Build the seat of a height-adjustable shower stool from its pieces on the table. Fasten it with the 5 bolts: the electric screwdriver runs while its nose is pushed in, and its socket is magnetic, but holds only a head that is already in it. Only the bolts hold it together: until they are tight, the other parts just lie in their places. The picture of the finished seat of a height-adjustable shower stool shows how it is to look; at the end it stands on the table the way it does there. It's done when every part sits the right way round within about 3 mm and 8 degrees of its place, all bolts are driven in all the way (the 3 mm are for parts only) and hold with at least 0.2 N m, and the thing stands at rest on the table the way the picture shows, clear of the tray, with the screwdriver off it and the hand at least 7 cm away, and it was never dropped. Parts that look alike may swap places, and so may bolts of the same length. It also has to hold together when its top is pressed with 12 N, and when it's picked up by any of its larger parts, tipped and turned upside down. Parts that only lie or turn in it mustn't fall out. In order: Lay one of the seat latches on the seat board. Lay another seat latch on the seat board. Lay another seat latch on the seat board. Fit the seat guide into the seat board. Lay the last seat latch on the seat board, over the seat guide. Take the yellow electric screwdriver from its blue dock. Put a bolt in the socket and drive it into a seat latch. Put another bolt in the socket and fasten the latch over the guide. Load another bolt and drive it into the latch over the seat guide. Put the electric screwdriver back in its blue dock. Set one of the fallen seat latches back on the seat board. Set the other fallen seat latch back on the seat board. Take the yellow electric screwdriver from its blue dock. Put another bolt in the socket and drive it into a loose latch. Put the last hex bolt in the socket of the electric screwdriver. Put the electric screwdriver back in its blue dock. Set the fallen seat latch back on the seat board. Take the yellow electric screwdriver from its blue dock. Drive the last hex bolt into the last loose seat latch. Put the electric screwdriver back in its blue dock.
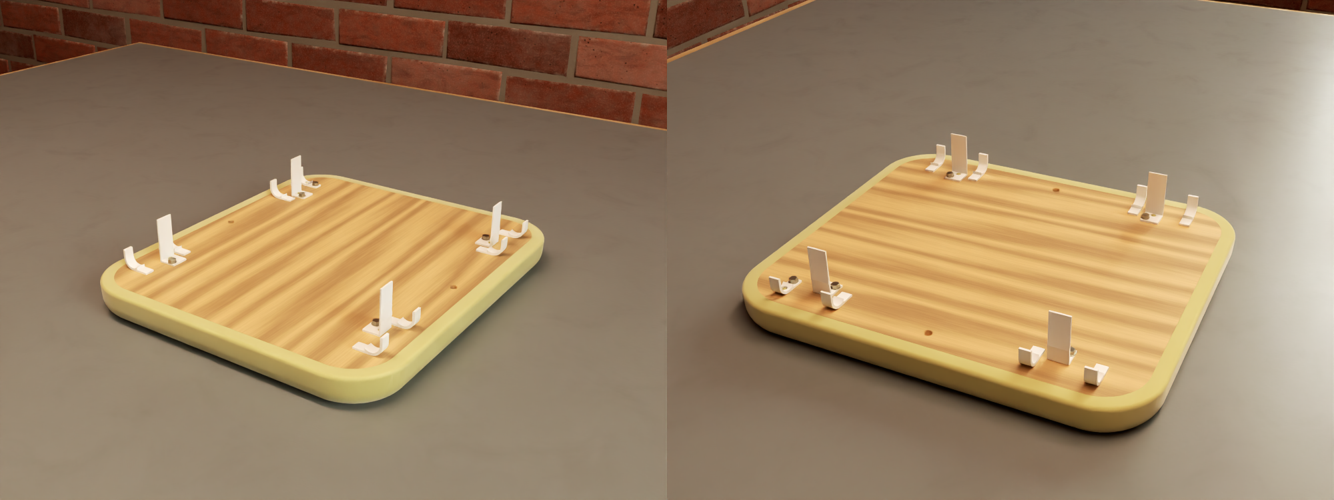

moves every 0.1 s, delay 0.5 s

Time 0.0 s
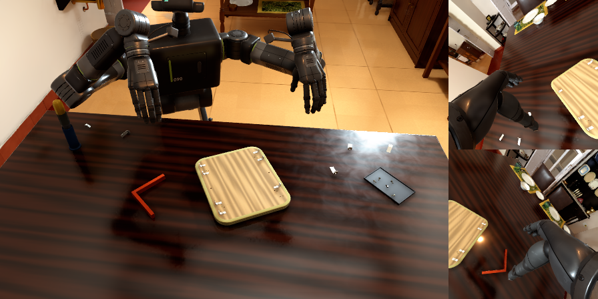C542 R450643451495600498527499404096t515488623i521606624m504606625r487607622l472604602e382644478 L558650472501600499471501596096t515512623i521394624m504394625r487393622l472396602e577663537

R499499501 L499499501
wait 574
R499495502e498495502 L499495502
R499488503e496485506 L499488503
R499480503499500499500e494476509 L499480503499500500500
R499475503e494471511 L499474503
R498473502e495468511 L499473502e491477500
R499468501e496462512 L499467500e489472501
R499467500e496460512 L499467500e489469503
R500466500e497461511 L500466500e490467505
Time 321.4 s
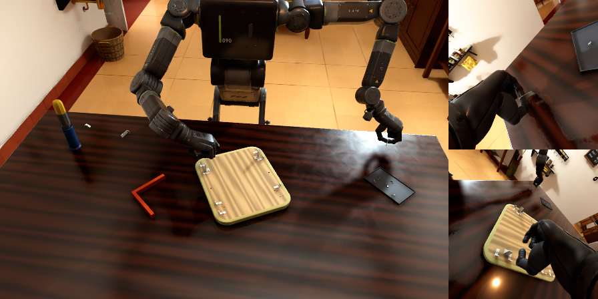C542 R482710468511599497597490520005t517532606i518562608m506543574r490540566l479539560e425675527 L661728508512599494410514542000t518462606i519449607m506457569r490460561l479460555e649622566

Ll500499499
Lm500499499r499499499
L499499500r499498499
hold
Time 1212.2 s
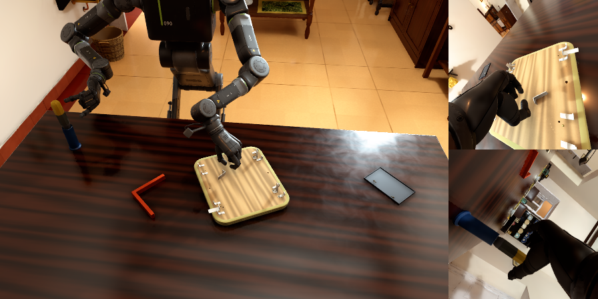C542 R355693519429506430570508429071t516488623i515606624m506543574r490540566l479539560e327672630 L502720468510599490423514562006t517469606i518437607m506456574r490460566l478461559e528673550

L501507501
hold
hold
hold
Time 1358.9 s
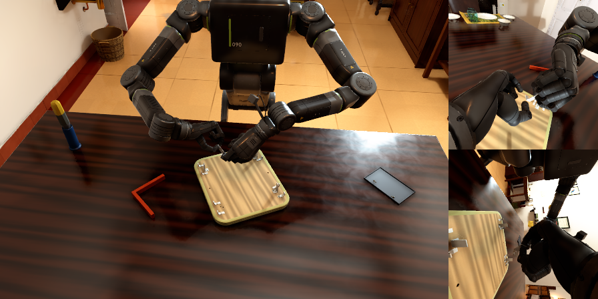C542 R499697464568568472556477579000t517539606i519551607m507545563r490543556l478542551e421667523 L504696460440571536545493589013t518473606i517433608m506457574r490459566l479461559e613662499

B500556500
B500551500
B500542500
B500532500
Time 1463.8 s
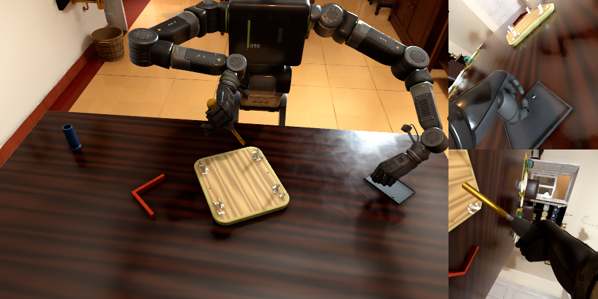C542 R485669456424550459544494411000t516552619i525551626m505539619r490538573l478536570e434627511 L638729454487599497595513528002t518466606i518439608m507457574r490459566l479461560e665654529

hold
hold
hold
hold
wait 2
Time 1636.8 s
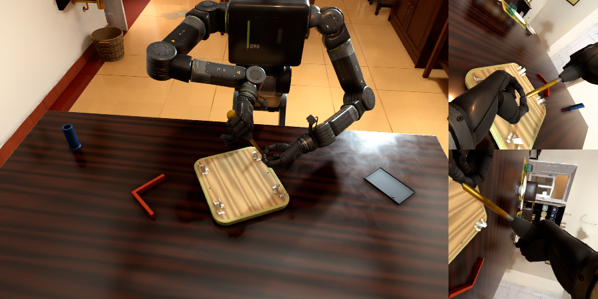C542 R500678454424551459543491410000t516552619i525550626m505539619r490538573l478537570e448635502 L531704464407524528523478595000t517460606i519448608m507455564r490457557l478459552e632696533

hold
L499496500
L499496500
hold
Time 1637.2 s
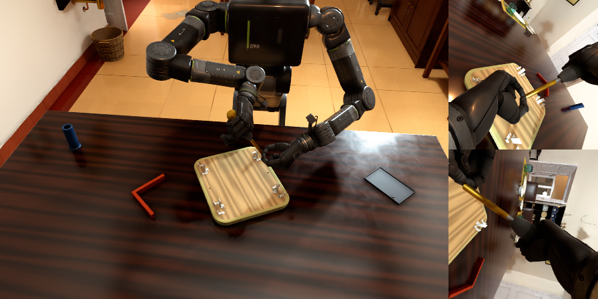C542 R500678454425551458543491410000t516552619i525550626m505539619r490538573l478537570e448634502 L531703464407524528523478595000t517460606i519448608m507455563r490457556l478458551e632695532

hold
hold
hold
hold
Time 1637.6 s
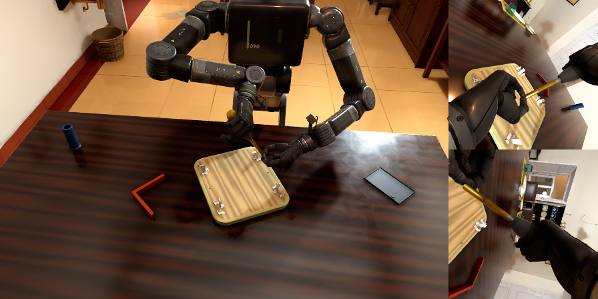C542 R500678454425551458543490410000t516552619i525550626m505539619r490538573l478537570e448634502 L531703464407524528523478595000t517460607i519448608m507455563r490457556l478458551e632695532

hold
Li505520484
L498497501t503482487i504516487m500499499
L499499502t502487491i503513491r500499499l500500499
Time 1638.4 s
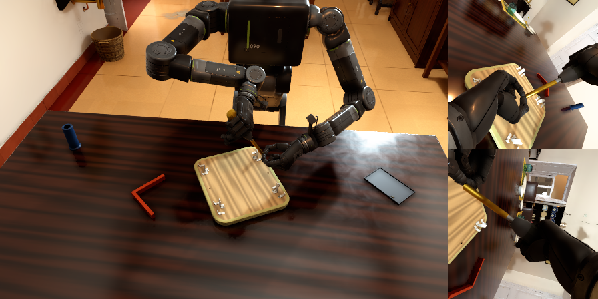C542 R500678454425551458543490410000t516552619i525550626m505539619r490538573l478537570e448635502 L531703464407524528523478595000t517460607i519448608m507455563r490457556l478458551e632695532

L500503501t500496498i498503498l501500501
L502506501m500501501r500501501
L504508501t501497498m499501502
L505510501m499501503r500501502l501501502
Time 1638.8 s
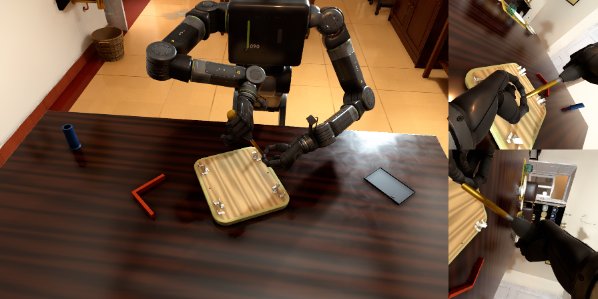C542 R500678454425551458543491410000t516552619i525550626m505539619r490538573l478537570e448635502 L532705464407524528523479595000t518461606i522449608m507454562r490456555l478458550e632696533

L504507501r500501502
Lt500498499m500500502r500501502l500501502
Lm500500502
Lr500500501
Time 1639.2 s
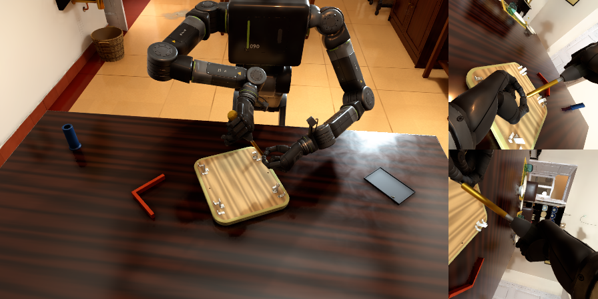C542 R501679454424550458543491410000t516552619i525550626m505539619r490538573l478537570e449635501 L532706464407524528523479595000t517461606i519448608m507455563r490457556l478458551e631696533

Lr500500501l501500501
Lm500500501
hold
Li500501500m500500501
Lm500500501r500500501
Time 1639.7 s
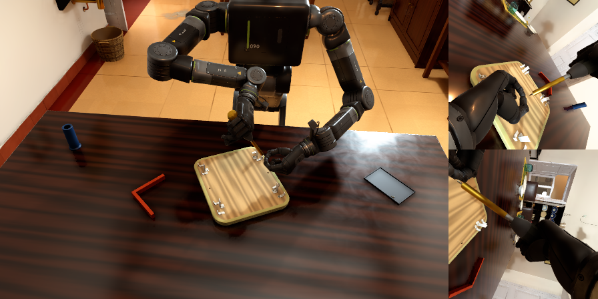C542 R501678454424550458543491410000t516552619i525550626m505539619r490538573l478537570e449635501 L534709464407524528523479595000t518460606i519450607m506456566r490458559l478459553e632696535

hold
hold
Ll500500501
hold
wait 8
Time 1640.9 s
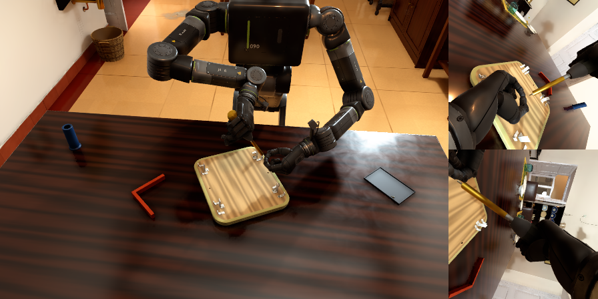C542 R501678454424550458543491410000t516552619i525550626m505539619r490538573l478537570e449635501 L533709464407524528523479595000t517460606i519449607m506456567r490458561l479459555e632696535

hold
hold
hold
hold
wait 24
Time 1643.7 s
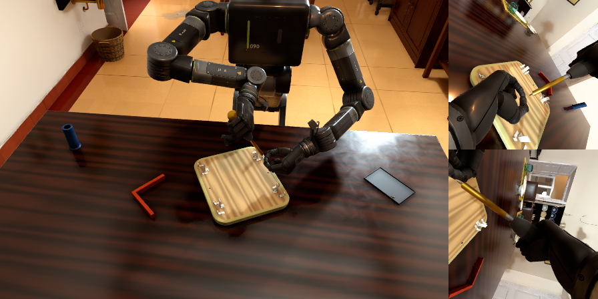C542 R501678454424550458543491410000t516552619i525550626m505539619r490538573l478537570e449635501 L533709464407524528523479595000t517460606i519449607m506456567r490458561l479459555e632696535

hold
hold
hold
hold
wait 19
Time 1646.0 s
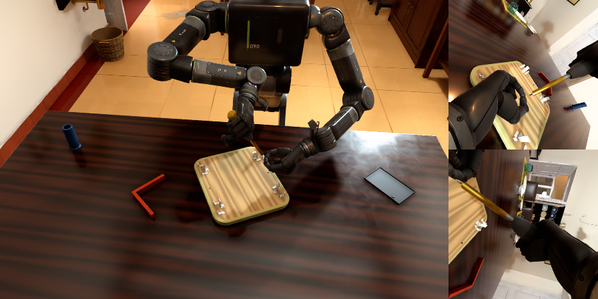C542 R501678454424550458543491410000t516552619i525550626m505539619r490538573l478537570e449635501 L533709464407524528523479595000t517460606i519449607m506456567r490458561l479459555e632696535

hold
hold
hold
hold
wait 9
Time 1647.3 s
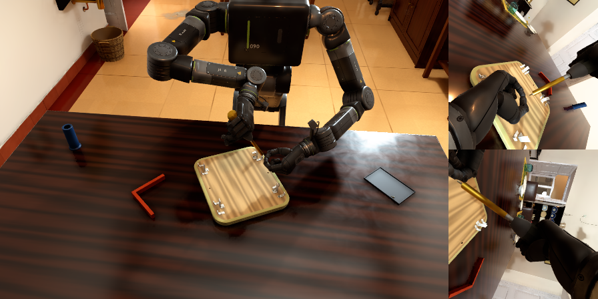C542 R501678454424550458543491410000t516552619i525550626m505539619r490538573l478537570e449635501 L533709464407524528523479595000t517460606i519449607m506456567r490458561l479459555e632696535

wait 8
R499498501
R491498504499499504500 L498500500497502496500
R481498506498497509500 L495501498494504492500
R472498508497495513500 L493502496492505488500
R467498509497495515500 L492503496491505486500
R465497511497495516500e479488512 L492503496490506485500
R464497511496495517500 L492503496490506484500
R465499510496495517500 L492503496490506484500
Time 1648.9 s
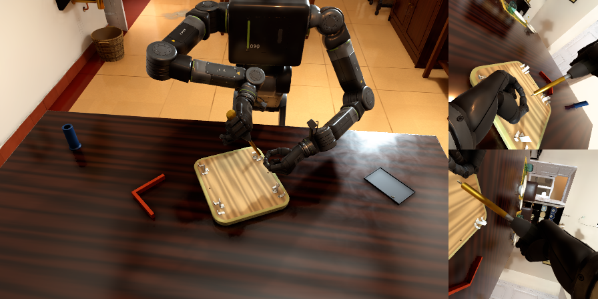C542 R498678455422546457545492411000t516552619i525550626m505539619r490538573l478537570e448634502 L533709464409528529524481595000t517460606i519449607m506456567r490458561l479459555e632696534

R467503509497495516500 L491502496490506485500
R476513507498497511500e482515515 L491503496490506485500
R487523504499499505500e487531513 L492503496490506484500
R495526502500500502500e493534510 L492503496490506484500
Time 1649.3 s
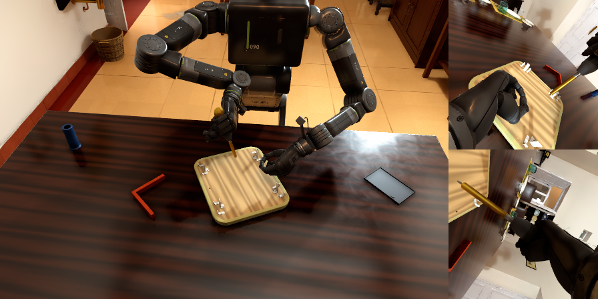C542 R484677458418525449552499415000t516552619i525550626m505539619r490538573l478537570e440631506 L530712461419550531529488595000t517460606i519449607m506456567r490458561l479459555e630693526

R500521501e497527507 L492504496490506485500
R501512501 L492505496490506485500
L492504496490506485500
L491503497490507484500
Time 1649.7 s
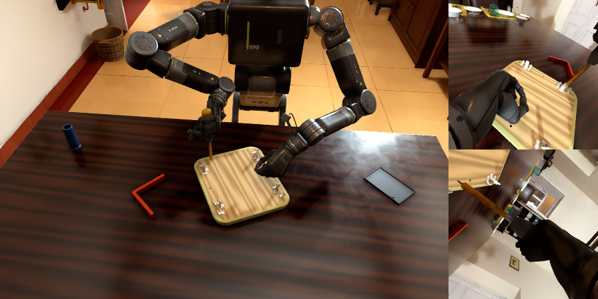C542 R472680461418506443557506418000t516552619i525550626m505539619r490538573l478537570e431631513 L527714459435571529535494593000t517460606i519449607m506456567r490458561l479459555e627691519

L491504497490506484500
L491505497490506485500
L491505497490506485500
L492505497490506485500
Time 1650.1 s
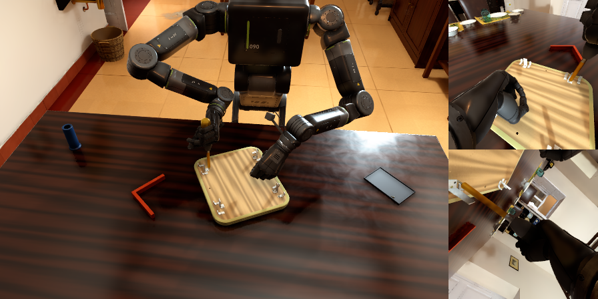C542 R471688461418504443557507418000t516552619i525550626m505539619r490538573l478537570e429643516 L524717457456587522543499590000t517460606i519449607m506456567r490458561l479459555e621687512

L492504498491506486500
L494503499493505488500
L496502498494503492500
L498501499497502496500
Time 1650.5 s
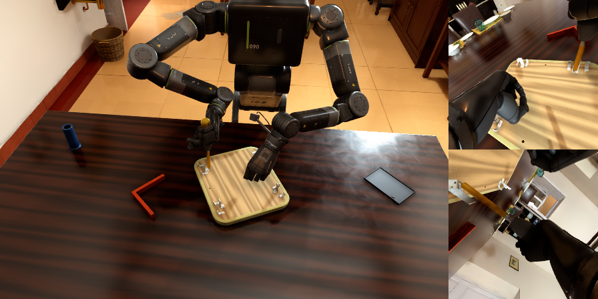C542 R471688461418504443557507418000t516552619i525550626m505539619r490538573l478537570e429643516 L521720455478597512551501586000t517460606i519449607m506456567r490458561l479459555e614685506

hold
hold
hold
hold
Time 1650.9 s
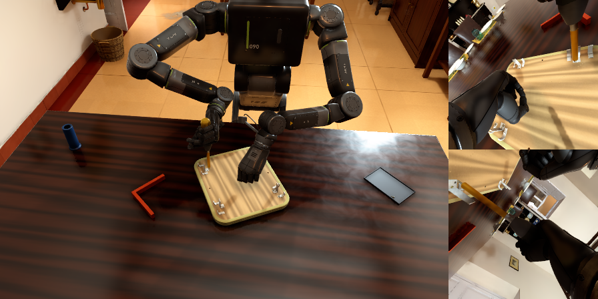C542 R471688461418505443557506418000t516552619i525550626m505539619r490538573l478537570e429643516 L518722453498600501558500582000t517460606i519449607m506456567r490458561l479459555e606682502

hold
hold
hold
hold
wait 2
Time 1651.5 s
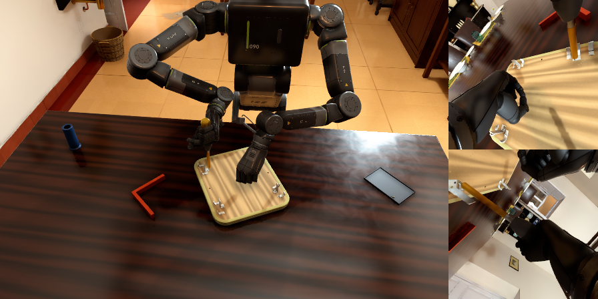C542 R471688461418505443557506418000t516552619i525550626m505539619r490538573l478537570e429643516 L518722453500600500559500581000t517460606i519449607m506456567r490458561l479459555e605681501

hold
hold
hold
hold
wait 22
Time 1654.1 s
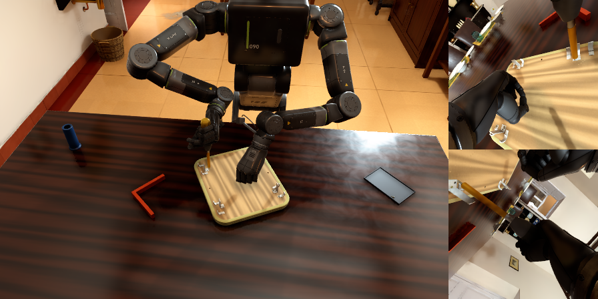C542 R471688461418505443557506418000t516552619i525550626m505539619r490538573l478537570e429643516 L518722453500600500559500581000t517460606i519449607m506456567r490458561l479459555e605681502

hold
hold
hold
hold
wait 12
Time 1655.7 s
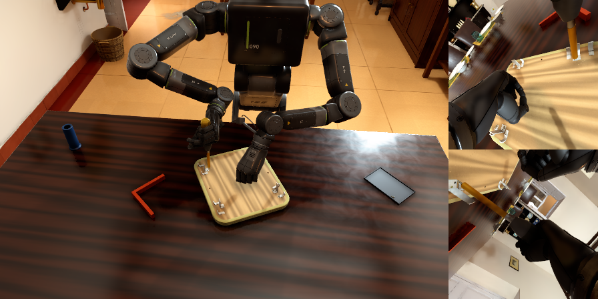C542 R471688461418505443557506418000t516552619i525550626m505539619r490538573l478537570e429643516 L518722453500600500559500581000t517460606i519449607m506456567r490458561l479459555e605681502

hold
hold
hold
hold
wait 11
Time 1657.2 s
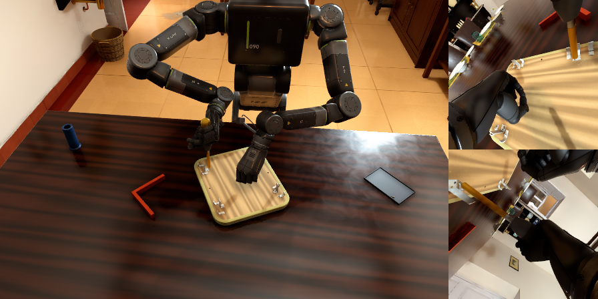C542 R471688461418505443557506418000t516552619i525550626m505539619r490538573l478537570e429643516 L518722453500600500559500581000t517460606i519449607m506456567r490458561l479459555e605681502

hold
hold
hold
hold
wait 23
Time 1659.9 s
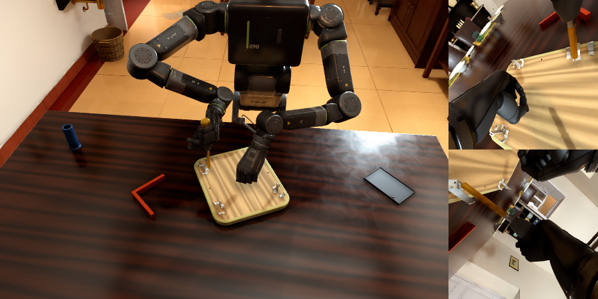C542 R471688461418505443557506418000t516552619i525550626m505539619r490538573l478537570e429643516 L518722453500600500559500581000t517460606i519449607m506456567r490458561l479459555e605681502

hold
hold
hold
hold
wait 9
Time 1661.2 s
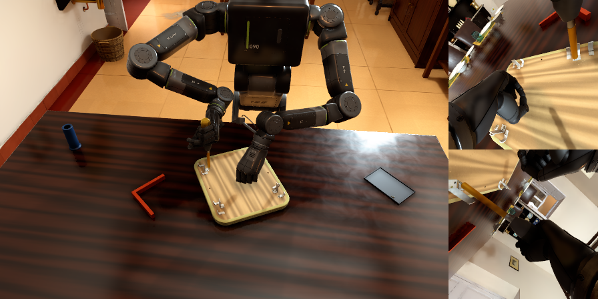C542 R471688461418505443557506418000t516552619i525550626m505539619r490538573l478537570e429643516 L518722453500600500559500581000t517460606i519449607m506456567r490458561l479459555e605681502

hold
hold
hold
hold
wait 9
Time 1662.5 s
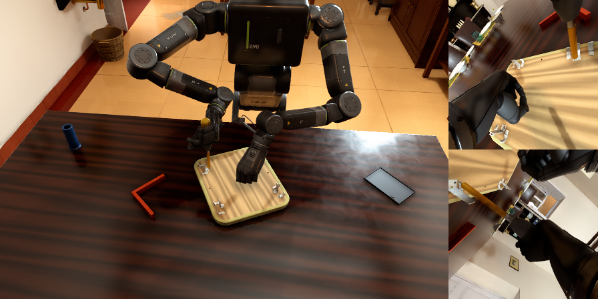C542 R471688461418505443557506418000t516552619i525550626m505539619r490538573l478537570e429643516 L518722453500600500559500581000t517460606i519449607m506456567r490458561l479459555e605681502

hold
hold
hold
hold
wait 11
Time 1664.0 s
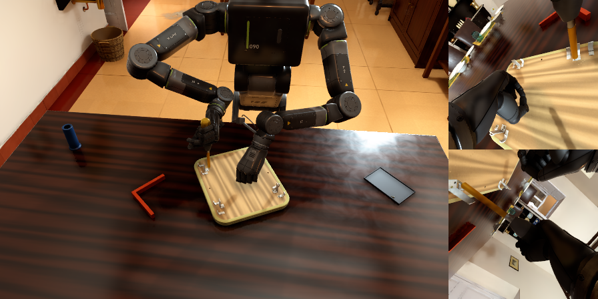C542 R471688461418505443557506418000t516552619i525550626m505539619r490538573l478537570e429643516 L518722453500600500559500581000t517460606i519449607m506456567r490458561l479459555e605681502

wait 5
R499499501
R497499500499500500500
R497499500
hold
hold
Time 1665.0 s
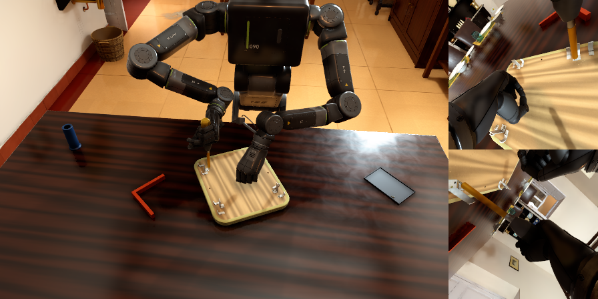C542 R471688461418505443557506418000t516552619i525550626m505539619r490538573l478537570e429643516 L518722453500600500559500581000t517460606i519449607m506456567r490458561l479459555e605681502

hold
hold
hold
hold
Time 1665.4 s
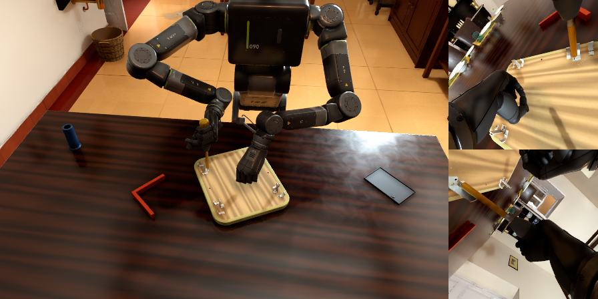C542 R470688460418504443557506418000t516552619i525550626m505539619r490538573l478537570e429643516 L518722453500600500559500581000t517460606i519449607m506456567r490458561l479459555e605681502

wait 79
R500498501
R500499500
R501500500
R502500501
hold
R501499501
R501499501
R501499501
R501499501
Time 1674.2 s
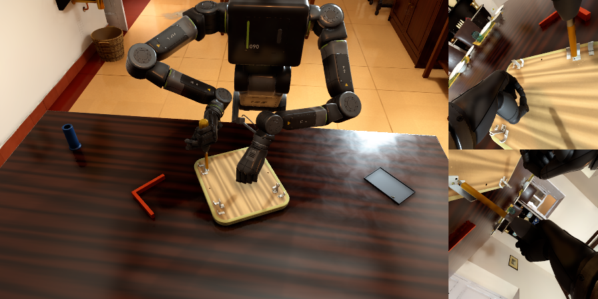C542 R469689460418504443557506418000t516552619i525550626m505539619r490538573l478537570e429643516 L518722453500600500559500581000t517460606i519449607m506456567r490458561l479459555e605681502

hold
R501499501
hold
hold
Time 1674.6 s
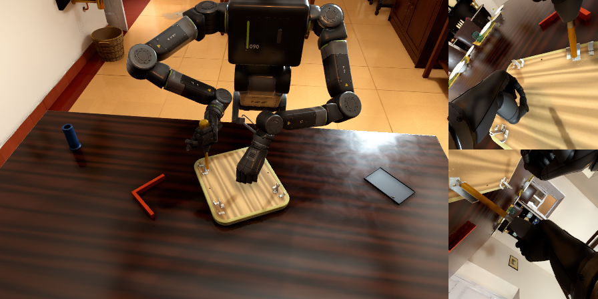C542 R469689460418504443557506418000t516552619i525550626m505539619r490538573l478537570e429643516 L518722453500600500559500581000t517460606i519449607m506456567r490458561l479459555e605681502

hold
hold
hold
hold
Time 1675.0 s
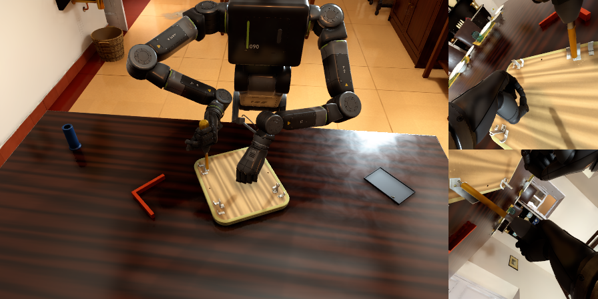C542 R469689460418504443557506418000t516552619i525550626m505539619r490538573l478537570e429643516 L518722453500600500559500581000t517460606i519449607m506456567r490458561l479459555e605681502

hold
R501499501
hold
hold
R502499501
hold
R501499501
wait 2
R501499501
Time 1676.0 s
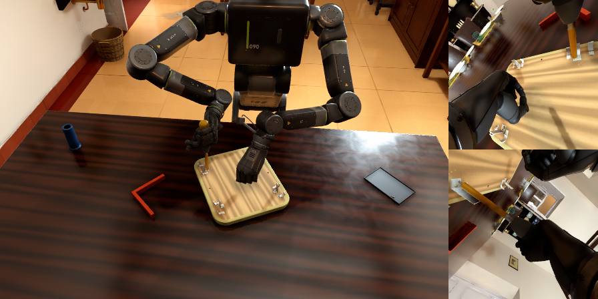C542 R469690460418504443557506418000t516552619i525550626m505539619r490538573l478537570e429644516 L518722453500600500559500581000t517460606i519449607m506456567r490458561l479459555e605681502

hold
hold
hold
Re488534524
hold
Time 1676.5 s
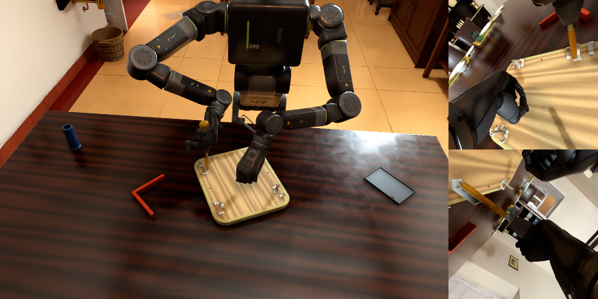C542 R469690460418504443557506418000t516552619i525550626m505539619r490538573l478537570e429644516 L518722453500600500559500581000t517460606i519449607m506456567r490458561l479459555e605681502

hold
hold
hold
R501499501
R501499502
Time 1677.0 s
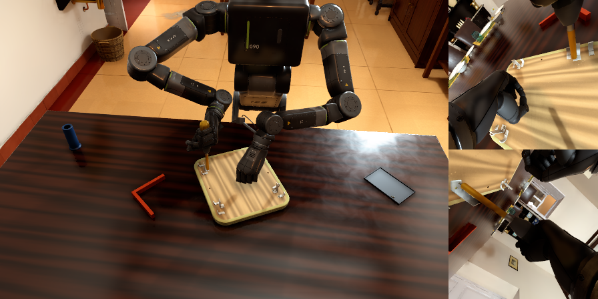C542 R470690460418504443557506418000t516552619i525550626m505539619r490538573l478537570e427649520 L518722453500600500559500581000t517460606i519449607m506456567r490458561l479459555e605681502

R501499503
R502500503
R502500503
hold
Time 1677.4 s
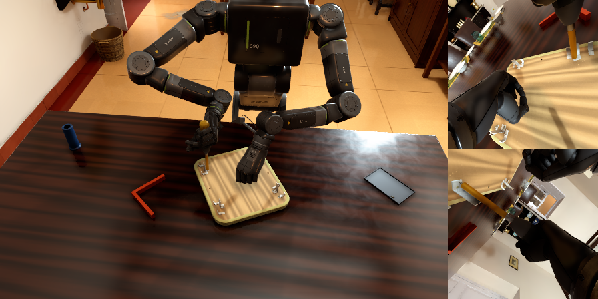C542 R469690460418503443557506418000t516552619i525550626m505539619r490538573l478537570e426652522 L518722453500600500559500581000t517460606i519449607m506456567r490458561l479459555e605681502

hold
hold
R501499500
R501498499
